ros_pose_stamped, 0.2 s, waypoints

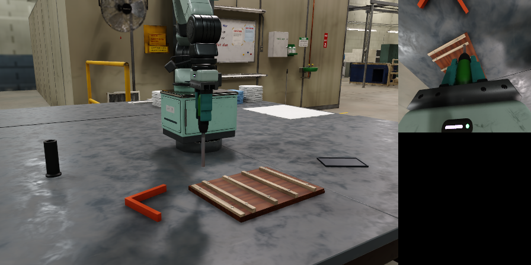R 412 -221 219, 0 0 -100, -98 21 0, 29. Camera 1164 -663 371, -85 48 -22, 50 87 0
pose: {position: {x: 0.4122, y: -0.2209, z: 0.2188}, orientation: {x: -0.630, y: 0.777, z: 0.000, w: 0.001}}
gripper: {position: 0.0292}

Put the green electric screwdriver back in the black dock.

pose: {position: {x: 0.3851, y: -0.2497, z: 0.2505}, orientation: {x: -0.630, y: 0.777, z: 0.001, w: 0.000}}
gripper: {position: 0.0003}
